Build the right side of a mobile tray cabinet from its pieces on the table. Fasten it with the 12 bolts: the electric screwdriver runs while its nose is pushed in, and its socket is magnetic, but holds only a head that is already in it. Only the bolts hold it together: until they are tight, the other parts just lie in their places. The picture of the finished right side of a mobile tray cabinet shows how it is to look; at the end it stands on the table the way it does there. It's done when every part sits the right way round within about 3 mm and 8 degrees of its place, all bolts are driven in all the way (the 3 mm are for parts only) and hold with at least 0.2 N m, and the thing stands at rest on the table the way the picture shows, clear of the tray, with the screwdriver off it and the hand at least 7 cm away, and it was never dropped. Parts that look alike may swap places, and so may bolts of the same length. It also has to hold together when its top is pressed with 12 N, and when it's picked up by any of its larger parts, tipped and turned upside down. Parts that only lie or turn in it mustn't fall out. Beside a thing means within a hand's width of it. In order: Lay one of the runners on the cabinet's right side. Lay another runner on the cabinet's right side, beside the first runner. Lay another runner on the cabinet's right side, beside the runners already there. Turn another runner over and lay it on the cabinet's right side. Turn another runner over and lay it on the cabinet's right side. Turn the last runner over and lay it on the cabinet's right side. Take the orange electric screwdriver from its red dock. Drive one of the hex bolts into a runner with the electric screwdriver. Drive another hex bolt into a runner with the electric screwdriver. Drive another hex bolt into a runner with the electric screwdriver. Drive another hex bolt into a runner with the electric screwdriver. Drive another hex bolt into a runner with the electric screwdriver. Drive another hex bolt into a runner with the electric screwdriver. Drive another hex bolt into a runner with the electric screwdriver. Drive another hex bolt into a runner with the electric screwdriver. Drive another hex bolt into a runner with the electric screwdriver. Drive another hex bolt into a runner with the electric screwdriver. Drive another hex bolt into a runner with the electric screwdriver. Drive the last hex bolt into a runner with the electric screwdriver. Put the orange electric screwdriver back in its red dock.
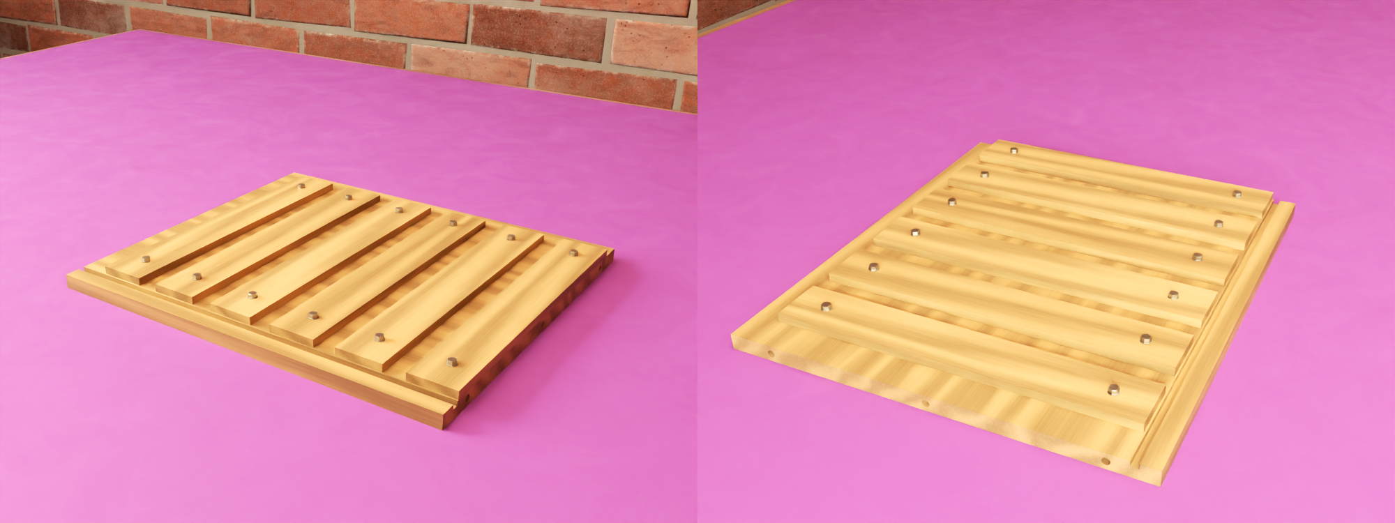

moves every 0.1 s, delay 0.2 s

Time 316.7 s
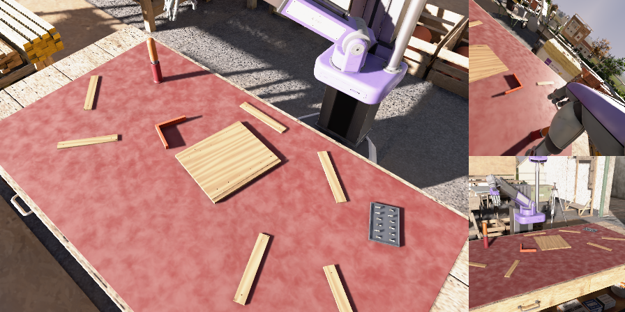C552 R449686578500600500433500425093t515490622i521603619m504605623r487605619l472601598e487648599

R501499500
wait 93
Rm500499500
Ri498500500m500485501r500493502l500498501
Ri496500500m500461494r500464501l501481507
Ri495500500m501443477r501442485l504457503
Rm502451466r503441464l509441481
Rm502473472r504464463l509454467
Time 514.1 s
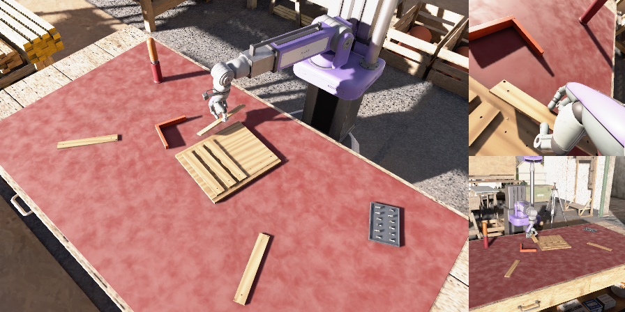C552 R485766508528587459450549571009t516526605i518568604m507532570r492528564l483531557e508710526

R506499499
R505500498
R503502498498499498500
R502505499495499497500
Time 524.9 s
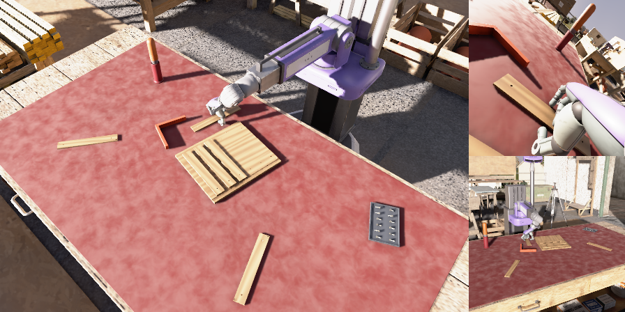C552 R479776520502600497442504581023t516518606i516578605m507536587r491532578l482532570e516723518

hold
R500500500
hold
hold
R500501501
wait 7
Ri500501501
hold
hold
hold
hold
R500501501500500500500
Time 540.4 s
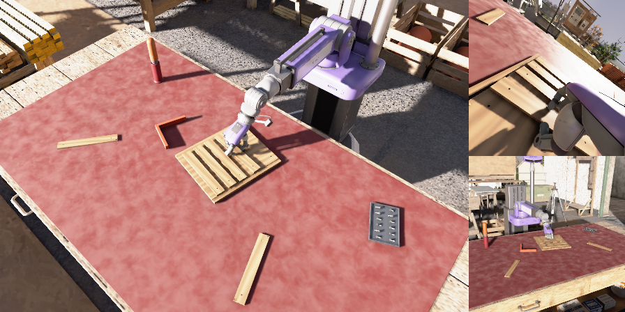C552 R501773471505600495423501437009t517526605i518568604m507532570r492529564l483531557e534722513

R498500500
R498500499
Ri501494498
R499500500
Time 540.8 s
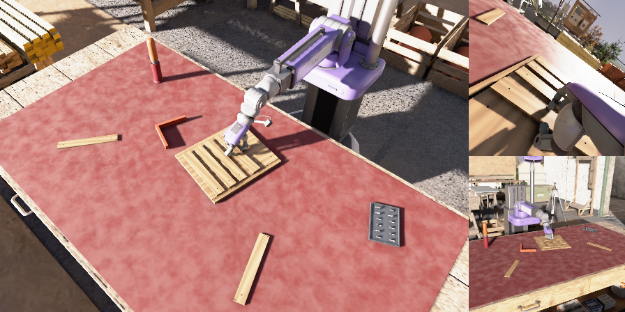C552 R501773470505600495423501437009t517526605i518568604m507532570r492529564l483531557e533722513

R498500500
R498500499
R498500499
hold
R498500500t499506498i501495498
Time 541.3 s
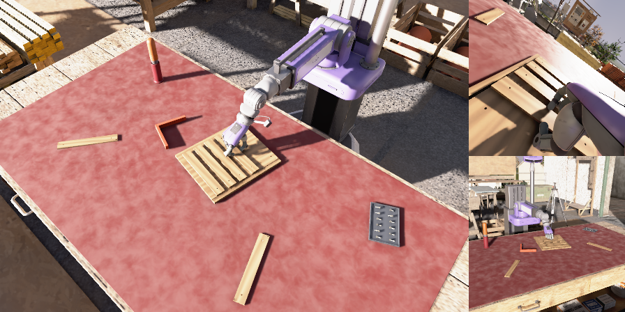C552 R500773470505600495423501437009t518526605i518568604m507532570r492529564l483531557e533722512

hold
R499500500
hold
hold
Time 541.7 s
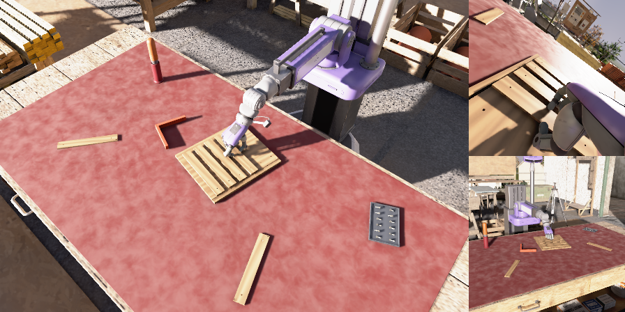C552 R500773470505600495423501437009t518526605i518568604m507532570r492529564l483531557e532722512

R501500501
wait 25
Rt499504498i501496498r500500499
Rt500501500i500499500
Rt500499500i500501500r499500500l499500500
Rr499500500l499500500
Rt500498500i500501500r500501500l501500500
Rt500498500i500502500r501500500l501500500
Rt500498500i500503500
R500500501
hold
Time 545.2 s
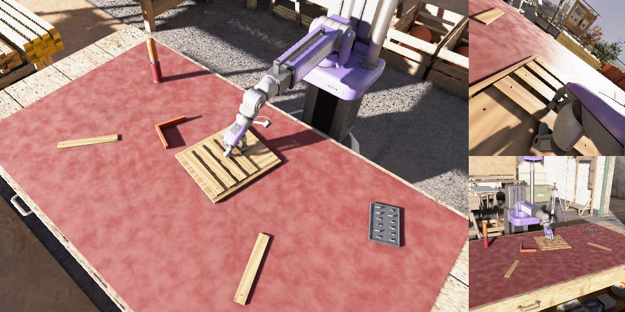C552 R500773470505600495423501437011t517524605i518569604m507532570r492530565l483531557e532722512

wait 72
R500498500
R500497501
R500494501t500499500i500500501m500500503r499500502l500500502
R500491502i499500501m500502508r499501507l500499505
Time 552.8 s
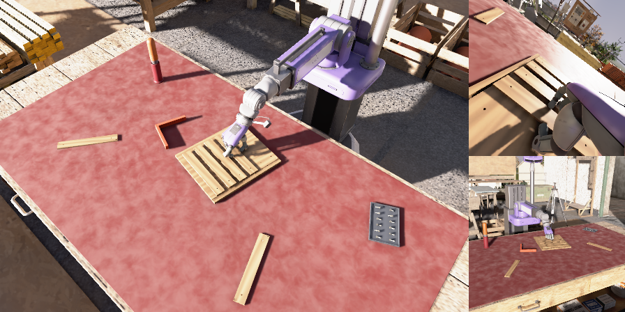C552 R500773470505600495423501437014t518523605i518572604m507532570r493529565l483531557e532722512

R500486501t499500499m500502509r499501506l500501509
R500484501m500503509r499501506l500501505
R500485501m499502507l500502508
R500489501i500500501m500501503r500501503l500501506
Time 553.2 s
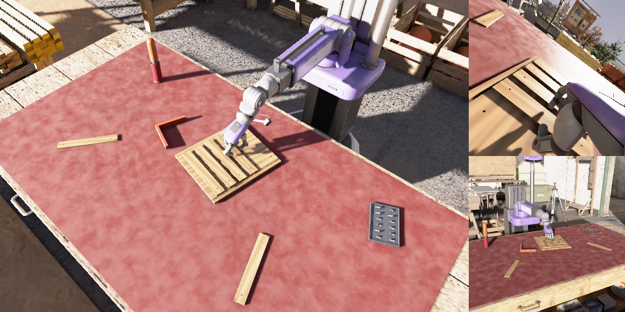C552 R500770470505600495423501437015t517523605i517572605m507534577r492530570l483530562e532720512

Rm500501503r500501503l500501505
Rr500500502
Rm500501502r500500502l500501502
Rm500500502
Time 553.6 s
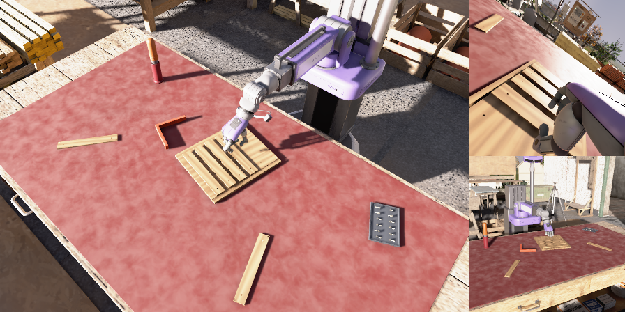C552 R500766470505600495423501437016t517523604i517572605m507536584r491531576l482532569e532716512

hold
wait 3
B501503500
B503510500
R500499500 B506519500
